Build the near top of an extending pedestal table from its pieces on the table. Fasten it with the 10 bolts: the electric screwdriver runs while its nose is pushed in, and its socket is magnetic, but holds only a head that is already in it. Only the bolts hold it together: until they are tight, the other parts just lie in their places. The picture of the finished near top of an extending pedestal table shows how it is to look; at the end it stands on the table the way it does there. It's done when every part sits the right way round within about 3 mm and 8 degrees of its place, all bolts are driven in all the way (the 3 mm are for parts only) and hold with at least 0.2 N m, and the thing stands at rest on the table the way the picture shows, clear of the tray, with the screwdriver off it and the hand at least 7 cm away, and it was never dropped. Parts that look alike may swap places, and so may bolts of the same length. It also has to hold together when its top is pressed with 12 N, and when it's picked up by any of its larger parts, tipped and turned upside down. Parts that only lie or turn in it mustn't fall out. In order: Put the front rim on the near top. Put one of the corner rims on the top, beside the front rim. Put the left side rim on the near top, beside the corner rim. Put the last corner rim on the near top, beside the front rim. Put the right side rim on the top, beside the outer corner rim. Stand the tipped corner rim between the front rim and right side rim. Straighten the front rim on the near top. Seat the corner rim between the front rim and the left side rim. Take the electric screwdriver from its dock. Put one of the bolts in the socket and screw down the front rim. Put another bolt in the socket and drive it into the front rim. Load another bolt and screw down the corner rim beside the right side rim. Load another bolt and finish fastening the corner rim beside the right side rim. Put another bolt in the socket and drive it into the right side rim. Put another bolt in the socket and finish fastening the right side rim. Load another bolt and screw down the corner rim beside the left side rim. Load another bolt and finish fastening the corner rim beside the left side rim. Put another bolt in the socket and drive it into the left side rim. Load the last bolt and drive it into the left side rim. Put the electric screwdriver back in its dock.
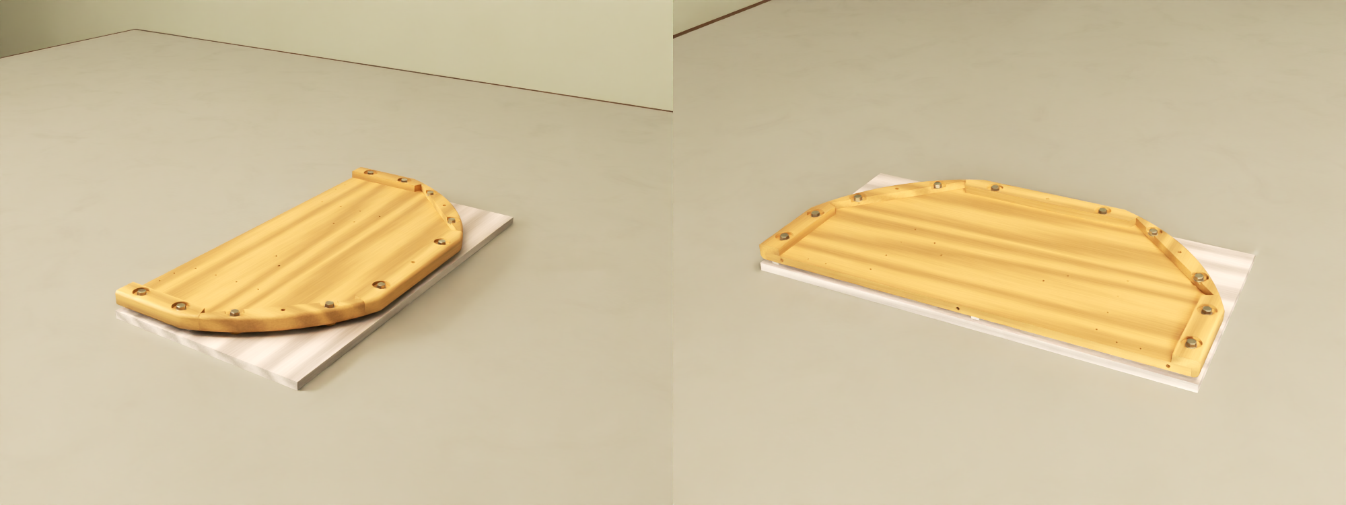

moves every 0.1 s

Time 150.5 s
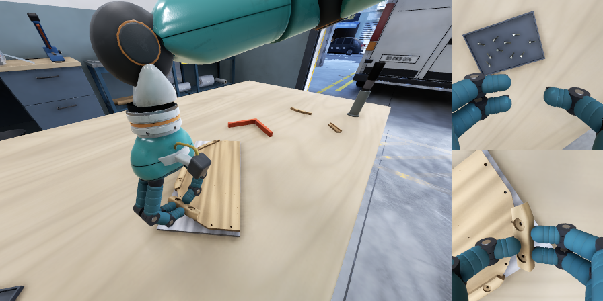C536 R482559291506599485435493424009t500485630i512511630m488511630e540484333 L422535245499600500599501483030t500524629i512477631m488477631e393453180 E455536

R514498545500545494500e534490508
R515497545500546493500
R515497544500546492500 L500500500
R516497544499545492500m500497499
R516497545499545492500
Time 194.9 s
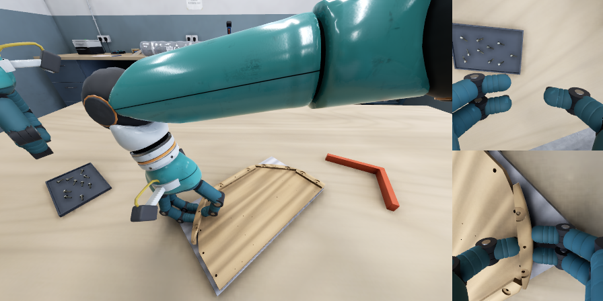C536 R487570292531595495406531513009t500485629i512511630m488511630e539496279 L425535300500600501581501442030t500524629i512477631m488477631e372450255 E503536

hold
hold
Rm500497499
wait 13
Rt500503499i500497499m500498499
R504503500t500501500i500499500m500499500
R505503500t500499500i500501500m500501500
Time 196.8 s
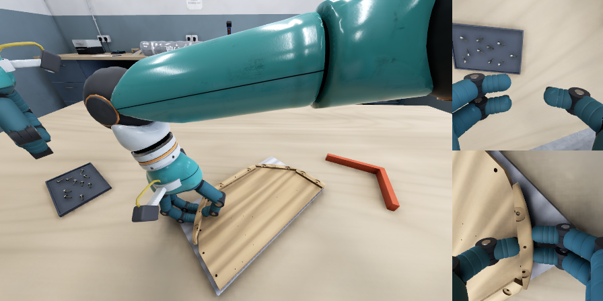C536 R487570292530595495406531513009t500485629i512511631m488511630e540496279 L425535300500600501581501442030t500524629i512477631m488477631e372449254 E503536

R505502500t500497500i500502500m500502500
R505502499t500496500i500504500m500503500
R505501499i500503500m500503500
R505501500
Rt500501500
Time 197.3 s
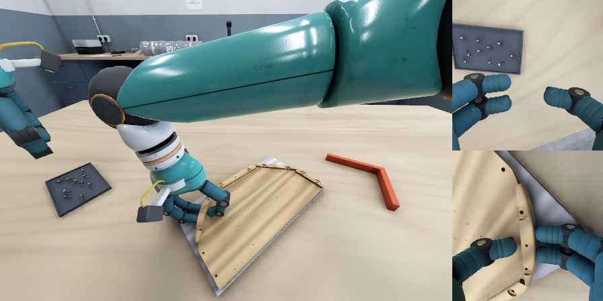C536 R489570292530595495406531513017t500481629i512515631m488515630e542496279 L425535300500600501581501442030t500524629i512477631m488477631e372449254 E503536

R502501500t500501500
hold
hold
Ri500500499
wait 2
Ri500499500
hold
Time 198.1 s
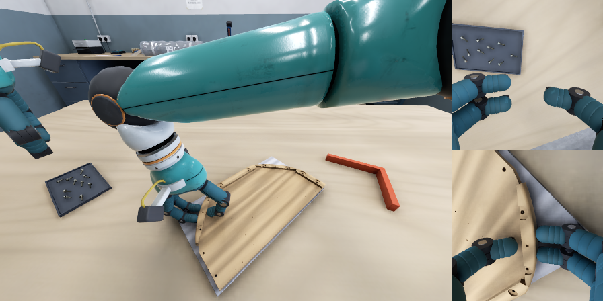C536 R489570292531595495406531513017t500482629i512516630m488516630e542496279 L425535300500600501581501442030t500524629i512477631m488477631e372449254 E503536

Rm500499500
hold
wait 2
Ri500499500
Rm500498500
hold
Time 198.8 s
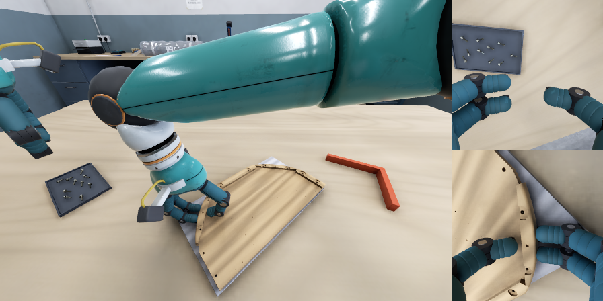C536 R489570292531595495406531513016t500482629i512515630m488516630e542496279 L425535300500600501581501442030t500524629i512477631m488477631e372449254 E503536

hold
Ri500499500
hold
hold
hold
Ri500498500
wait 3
Rm500499499
Ri500499499
hold
hold
Rm500499500
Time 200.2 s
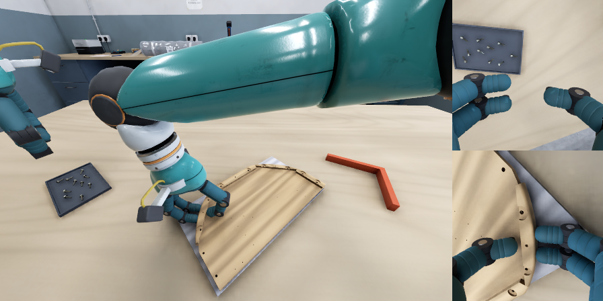C536 R489570292531595495406531513016t500482629i512515630m488515630e542496279 L425535300500600501581501442030t500524629i512477631m488477631e372449254 E503536

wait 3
Ri500499500
Ri500499500
Ri500499500
Ri500500499
Ri500500499
Ri500500499
Ri500500501
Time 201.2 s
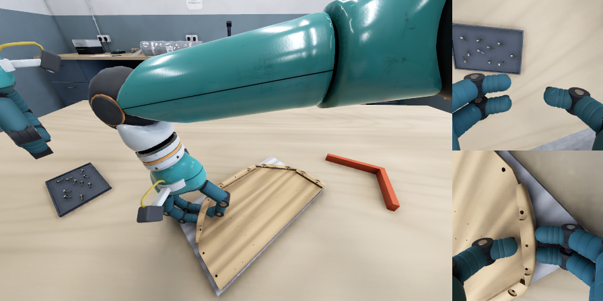C536 R489570292531595495406531513016t500482629i512515630m488515630e542496279 L425535300500600501581501442030t500524629i512477631m488477631e372449254 E503536

hold
hold
Rm500499500
hold
hold
Ri500499500
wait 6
E490500
E466500
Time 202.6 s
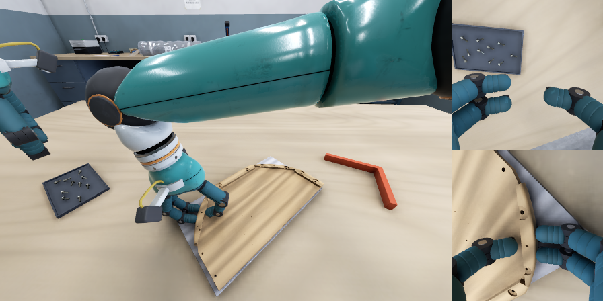C536 R488570292531595495406531512016t500482629i512515631m488515630e541496280 L424535299500600501582501442030t500524629i512477631m488477631e372449253 E501536

E433500
E401500
E380500
Rm500499501 E373500
E383500
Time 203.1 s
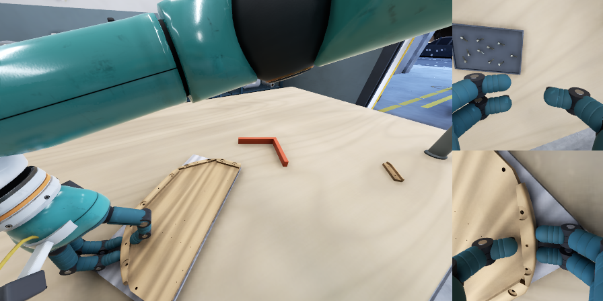C536 R458569279529595511412531464016t500482629i512515631m488515630e510495294 L399534254499600500599501490030t500524629i512477631m488477631e376448188 E469536

E409500
Ri500499499m500499500 E445500
hold
hold
hold
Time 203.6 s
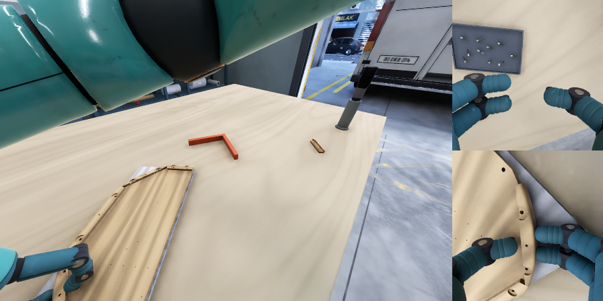C536 R446570261524595519427531439016t500482629i512515630m488515631e491497293 L398535219499600500598501522030t500524629i512477631m488477631e397450150 E454536

Rm500499499
hold
hold
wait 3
Ri500500501
hold
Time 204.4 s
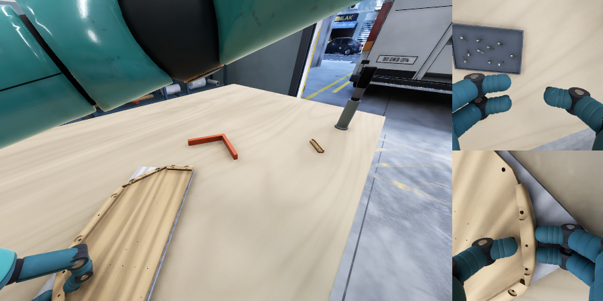C536 R446570261524595519428531438016t500482629i512515630m488515630e491497293 L398535219499600500598501522030t500524629i512477631m488477631e397450149 E454536

hold
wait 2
Rt500498500i500503500m500503500
R500498501t500494500i500509500m500508500
R498494500i500510500m500509501
R497483498
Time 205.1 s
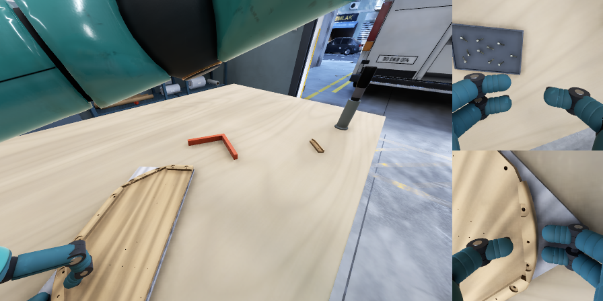C536 R446569261524595519428531439026t500478629i512521631m488521630e491496292 L398535219499600500598501522030t500524629i512477631m488477631e397450149 E454536

R499473499i500502500m500503500e496484506
R508471505501504501500
R519476512501509502500m500499500
R530483522502513504500e521485538
R539490529502516505500
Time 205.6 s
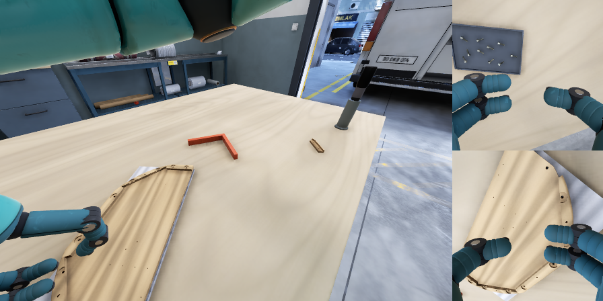C536 R455555268522596519418529451030t500476629i512523631m488523630e495488304 L398535219499600500598501522030t500524629i512477631m488477631e397450149 E454536

R544494531502518505500e540492544
R546496531502519505500
R545497531502519505500
R545499531501519504500
R543497531501519504500
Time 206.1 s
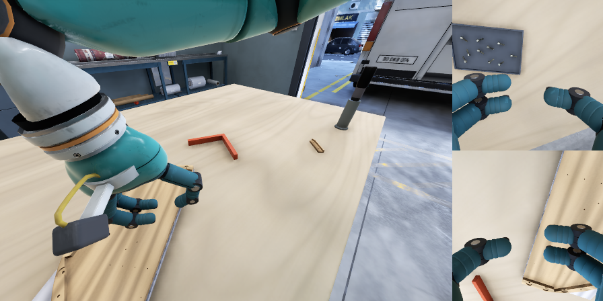C536 R480553285518597514403520485030t500476629i512523631m488523630e521486326 L398535219499600500598501522030t500524629i512477631m488477631e397450149 E454536

R542494532502519504500
R541494532502518504500
R540495533501518504500
R541495533501519504500
R543495532501519504500
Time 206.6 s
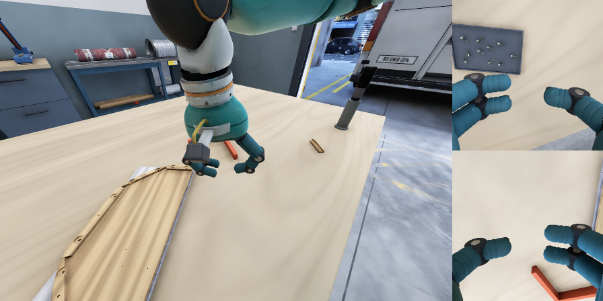C536 R503550303513598511403511521030t500476629i512523631m488523630e554480336 L398535219499600500598501522030t500524629i512477631m488477631e397450149 E454536

R544495531500518504500
R545495531500519504500
R544495531500519504500
R543495531500519504500
R543495531500519503500
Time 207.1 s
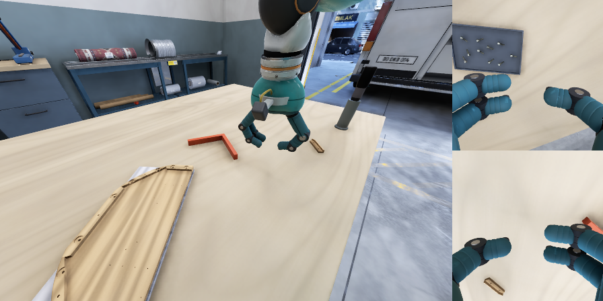C536 R525548319509599507414504551030t500476629i512523631m488523630e588464331 L398535219499600500598501522030t500524629i512477631m488477631e397450149 E454536

R544495531500519503500
R543495531500518503500
R543494532499518504500
R543494531499519504500
R544494530499519503500
